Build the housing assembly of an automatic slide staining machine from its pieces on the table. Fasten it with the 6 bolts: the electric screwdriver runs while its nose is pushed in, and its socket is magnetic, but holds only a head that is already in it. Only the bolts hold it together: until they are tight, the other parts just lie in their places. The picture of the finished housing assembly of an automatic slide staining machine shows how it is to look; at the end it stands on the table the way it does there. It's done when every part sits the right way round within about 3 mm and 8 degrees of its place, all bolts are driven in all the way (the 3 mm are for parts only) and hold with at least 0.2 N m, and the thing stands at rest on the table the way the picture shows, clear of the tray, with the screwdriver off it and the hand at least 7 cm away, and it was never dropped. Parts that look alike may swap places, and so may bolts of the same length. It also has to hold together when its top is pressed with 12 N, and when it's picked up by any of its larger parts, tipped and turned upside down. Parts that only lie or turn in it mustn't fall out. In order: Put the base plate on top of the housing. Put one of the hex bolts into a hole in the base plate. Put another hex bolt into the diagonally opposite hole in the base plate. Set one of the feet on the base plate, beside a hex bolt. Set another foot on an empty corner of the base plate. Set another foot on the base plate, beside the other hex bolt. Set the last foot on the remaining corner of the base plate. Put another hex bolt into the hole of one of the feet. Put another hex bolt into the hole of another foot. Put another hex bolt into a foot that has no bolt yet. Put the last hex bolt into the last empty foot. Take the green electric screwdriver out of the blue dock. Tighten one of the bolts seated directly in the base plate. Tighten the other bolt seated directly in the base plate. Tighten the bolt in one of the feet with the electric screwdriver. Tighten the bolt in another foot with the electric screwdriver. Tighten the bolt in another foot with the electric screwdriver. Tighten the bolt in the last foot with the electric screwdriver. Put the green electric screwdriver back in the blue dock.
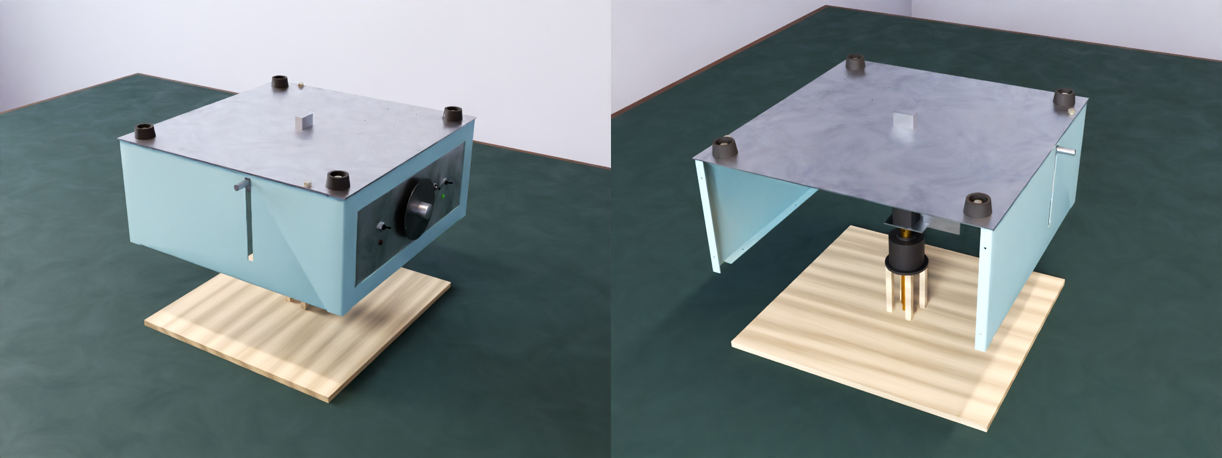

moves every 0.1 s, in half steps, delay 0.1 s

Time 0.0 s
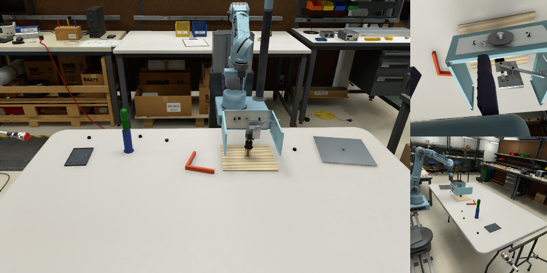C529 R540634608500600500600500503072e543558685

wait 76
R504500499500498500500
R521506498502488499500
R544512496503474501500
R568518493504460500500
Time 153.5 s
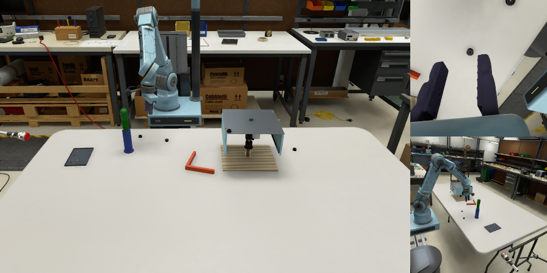C529 R425664602490599494451500587037e423563669

R444566543505530490500
R445564540505528490500
R451556534503524492503
R462544525502520493503
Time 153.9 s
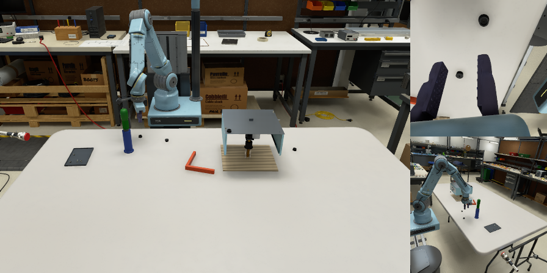C529 R412678611497600499472500596037e415567665

R474532516500514496495
R486516509501508497500
hold
hold
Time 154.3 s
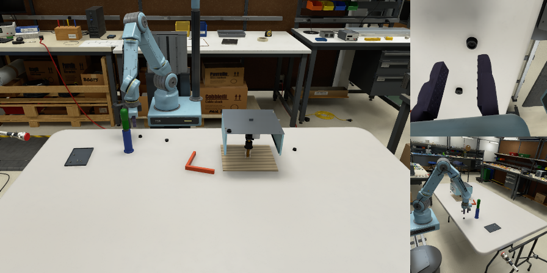C529 R408684614500600500481500598036e411568664

hold
hold
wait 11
R500502500500500500503
R506514500500500500503
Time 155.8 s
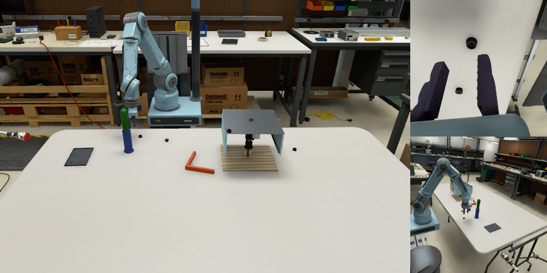C529 R408683614500600500480500598037e411568664

R513530499500500500490
R518544497
R523556498500500500491
R521556498
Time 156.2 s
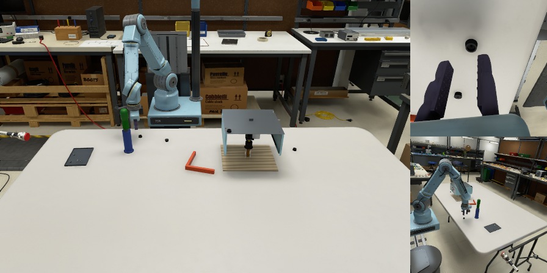C529 R411691614500600500480500598028e411572657

R515548499
R509536501
R504528500
R500514500
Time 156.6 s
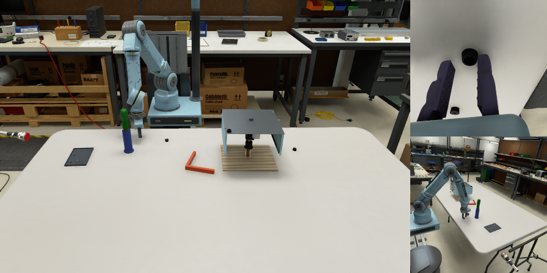C529 R414701614500600501480500598028e411577649

R500504500
hold
hold
R500500500500500500492
hold
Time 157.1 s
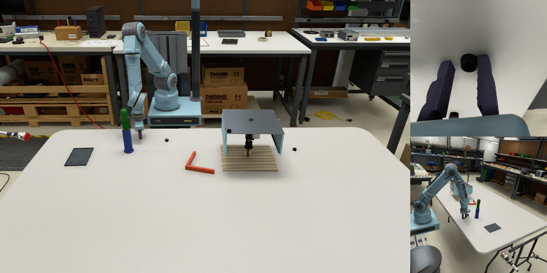C529 R414702613500600500480500598028e411577649

hold
hold
R500500500500500500480
hold
